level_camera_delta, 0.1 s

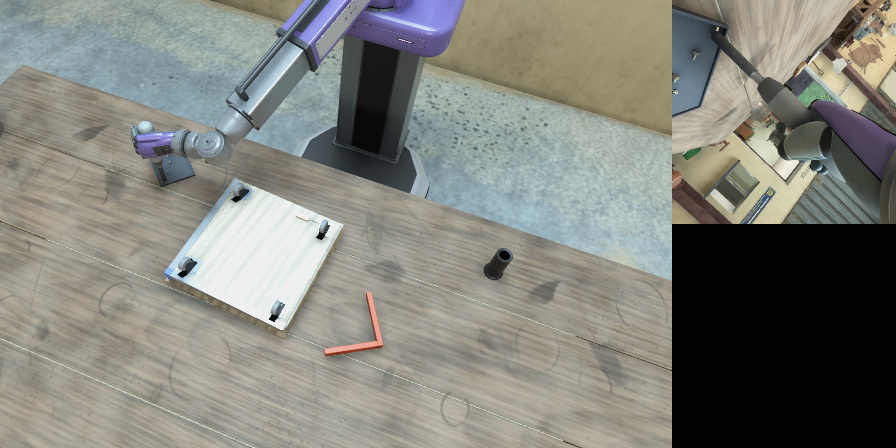R -435 953 863, -59 5 80, -78 19 -59, 0, tips 36 65 102, 19 32 74, 6 29 74, -8 26 69, -20 27 70. Base. Camera 1107, 5 85 53, 100 -5 0

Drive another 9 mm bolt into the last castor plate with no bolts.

R499497500500500500501t499502499i501500499m500500501r500503484l503500480
